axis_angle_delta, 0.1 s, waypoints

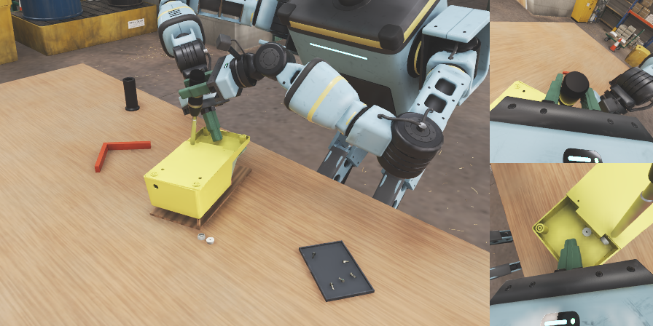R 461 -138 109, 9 54 -83, 99 -16 0, 0. L 552 -124 265, 47 -80 -37, -81 -56 18, 32. Base. Camera 1160 668 656, -61 -61 -51, -71 70 0

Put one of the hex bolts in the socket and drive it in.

right position: 0.1 0.0 -0.7; rotation: -0.86 -0.46 -0.20 0.3
left position: 0.3 0.2 -0.2; rotation: 0.48 0.76 0.45 1.0; gripper: 0.0
base: 0.0 0.0 0.0
